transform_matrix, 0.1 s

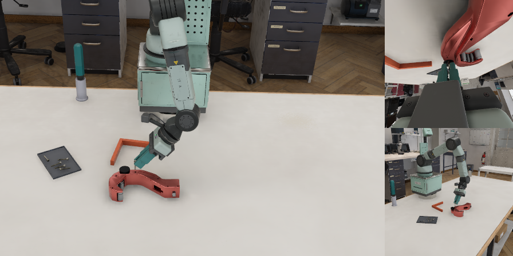R 420 -106 74, 2 -64 -77, 100 4 0, 8. Camera 1730 -39 1091, -83 6 -56, 4 100 5
matrix: -0.031 0.999 0.021 0.420 0.766 0.037 -0.642 -0.106 -0.642 -0.004 -0.767 0.074; gripper: 0.008

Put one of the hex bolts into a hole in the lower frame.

matrix: -0.031 0.999 0.021 0.420 0.766 0.037 -0.641 -0.106 -0.642 -0.004 -0.767 0.071; gripper: 0.005
